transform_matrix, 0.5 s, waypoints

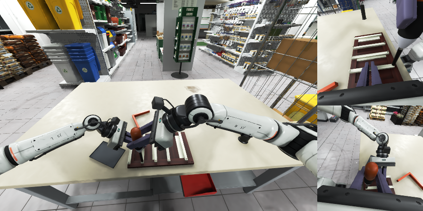R 392 72 188, 13 75 -65, 99 -17 0, 35. L 471 51 38, 0 -75 -66, -100 0 0, 8. Base. Head -4 38. Camera 155 -6 531, 79 -5 -61, -7 -100 0
right matrix: 0.109 0.985 0.132 0.392 0.640 -0.171 0.749 0.072 0.760 0.003 -0.649 0.188; gripper: 0.035
left matrix: -0.005 -1.000 -0.002 0.471 -0.657 0.004 -0.754 0.051 0.754 -0.002 -0.657 0.038; gripper: 0.008
base: 0.000 0.000 0.000
head: -0.068 0.662

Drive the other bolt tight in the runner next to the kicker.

right matrix: 0.112 0.985 0.131 0.393 0.640 -0.173 0.749 0.072 0.760 0.000 -0.649 0.183; gripper: 0.000
left matrix: 0.000 -1.000 -0.007 0.470 -0.667 0.005 -0.745 0.053 0.745 0.004 -0.667 0.031; gripper: 0.009
